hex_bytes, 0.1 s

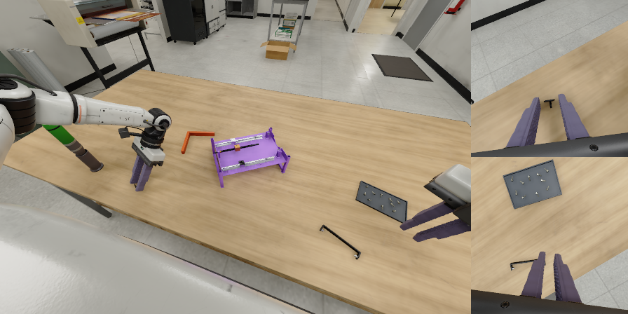R 410 393 114, 0 100 0, 49 0 -87, 17. L -362 523 313, -44 77 -47, -73 0 69, 35. Base. Head 18 50. Camera 542, 0 76 65, 100 0 0

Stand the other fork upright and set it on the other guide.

800800800800800800DEC800800800800800800FF0800800800800800
